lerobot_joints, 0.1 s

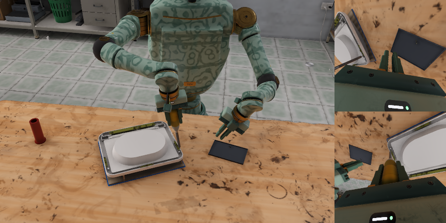R joints 102 27 -93 83 130 -99 81, 549 -103 204, -4 15 -99, 8 -98 -16, 33. L joints 52 20 -38 86 109 -122 63, 510 89 90, -13 -45 -88, 33 82 -47, 11. Torso joints 285. Base. Camera 1461 -178 937, -80 4 -60, 5 100 0
{"right_j1.pos": 102.3, "right_j2.pos": 26.8, "right_j3.pos": -93.1, "right_j4.pos": 82.6, "right_j5.pos": 130.3, "right_j6.pos": -99.3, "right_j7.pos": 80.6, "right_grip.pos": 30, "left_j1.pos": 52.1, "left_j2.pos": 19.9, "left_j3.pos": -37.6, "left_j4.pos": 86.4, "left_j5.pos": 109.0, "left_j6.pos": -121.9, "left_j7.pos": 63.0, "left_grip.pos": 10, "t1.pos": 284.6, "forward.pos": 0.0, "left.pos": 0.0, "turn_left.pos": 0.0}

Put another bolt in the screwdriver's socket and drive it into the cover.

{"right_j1.pos": 102.4, "right_j2.pos": 26.9, "right_j3.pos": -93.1, "right_j4.pos": 82.7, "right_j5.pos": 130.4, "right_j6.pos": -99.4, "right_j7.pos": 80.7, "right_grip.pos": 0, "left_j1.pos": 52.3, "left_j2.pos": 20.1, "left_j3.pos": -38.3, "left_j4.pos": 87.5, "left_j5.pos": 109.1, "left_j6.pos": -124.9, "left_j7.pos": 52.1, "left_grip.pos": 10, "t1.pos": 284.6, "forward.pos": 0.0, "left.pos": 0.0, "turn_left.pos": 0.0}
